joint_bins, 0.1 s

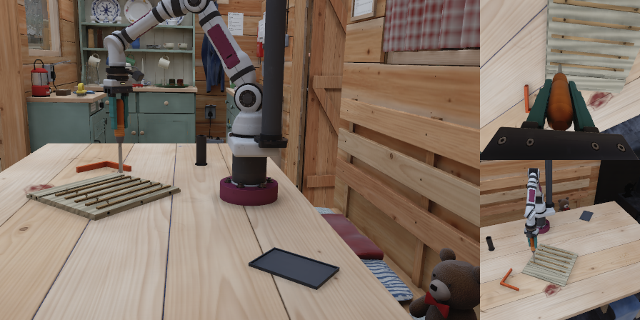R joints 22 25 95 -19 70 0, 384 -154 949, 0 0 -100, 66 75 0, 30. Camera 188 1221 1149, -13 -97 -22, -99 12 2

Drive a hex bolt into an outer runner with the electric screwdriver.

128 128 129 128 127 129 0
